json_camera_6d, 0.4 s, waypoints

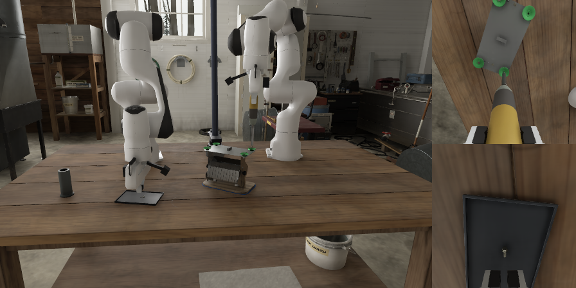R -269 155 1055, -1 96 26, -3 26 -96, 7. L 140 -164 1095, -1 96 27, 11 -26 96, 32. Camera 473, 1 -96 -27
{"right": {"position": [-0.269, 0.155, 1.055], "rotation": [1.000, 0.013, -0.024, -0.026, 0.263, -0.965], "gripper": 0.007}, "left": {"position": [0.140, -0.164, 1.095], "rotation": [-0.993, -0.041, 0.107, 0.114, -0.263, 0.958], "gripper": 0.032}}

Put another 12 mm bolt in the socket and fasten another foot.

{"right": {"position": [-0.269, 0.155, 1.055], "rotation": [1.000, 0.011, -0.024, -0.027, 0.262, -0.965], "gripper": 0.008}, "left": {"position": [0.140, -0.156, 1.098], "rotation": [-0.993, -0.042, 0.108, 0.115, -0.270, 0.956], "gripper": 0.001}}
